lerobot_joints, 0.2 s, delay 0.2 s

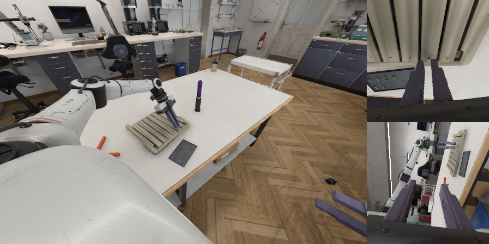R joints 56 66 -80 86 -4 70 -24, 433 -177 980, 0 100 0, 1 0 -100, 46. L joints 77 59 -95 55 124 -72 -94, 530 416 822, 8 -47 -88, 99 17 0, 13. Torso joints 354. Base. Head 38 42. Camera 135 52 1329, 58 46 -67, 62 -78 0
{"right_j1.pos": 55.6, "right_j2.pos": 66.2, "right_j3.pos": -80.3, "right_j4.pos": 86.2, "right_j5.pos": -4.2, "right_j6.pos": 70.4, "right_j7.pos": -24.4, "right_grip.pos": 36, "left_j1.pos": 76.9, "left_j2.pos": 58.6, "left_j3.pos": -94.8, "left_j4.pos": 54.7, "left_j5.pos": 123.6, "left_j6.pos": -72.4, "left_j7.pos": -93.7, "left_grip.pos": 10, "t1.pos": 353.8, "forward.pos": 0.0, "left.pos": 0.0, "turn_left.pos": 0.0, "pan.pos": 38.4, "tilt.pos": 42.2}

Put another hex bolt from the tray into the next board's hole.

{"right_j1.pos": 55.6, "right_j2.pos": 66.2, "right_j3.pos": -80.3, "right_j4.pos": 86.2, "right_j5.pos": -4.2, "right_j6.pos": 70.4, "right_j7.pos": -24.4, "right_grip.pos": 36, "left_j1.pos": 87.8, "left_j2.pos": 55.8, "left_j3.pos": -105.1, "left_j4.pos": 79.4, "left_j5.pos": 94.0, "left_j6.pos": -71.6, "left_j7.pos": -61.3, "left_grip.pos": 17, "t1.pos": 353.7, "forward.pos": 0.0, "left.pos": 0.0, "turn_left.pos": 0.0, "pan.pos": 38.5, "tilt.pos": 42.2}
